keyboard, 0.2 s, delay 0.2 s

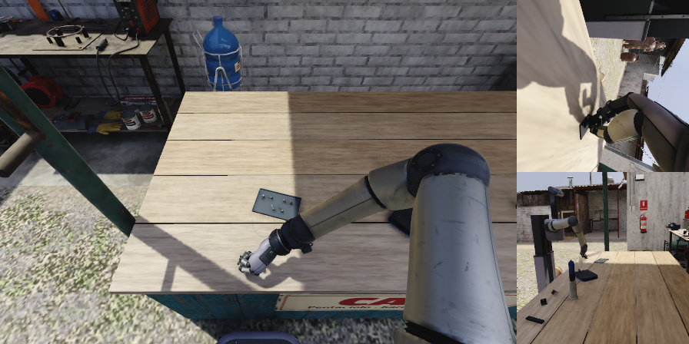R -36 627 211, -61 72 34, -49 0 -87, 3, tips 13 31 104, 20 47 105, 4 46 105, -9 36 47. Base. Head 0 50. Camera 647, 0 77 64, 100 0 0

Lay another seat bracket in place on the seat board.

> z16 middle 1 0 0 ring 0 -1 3
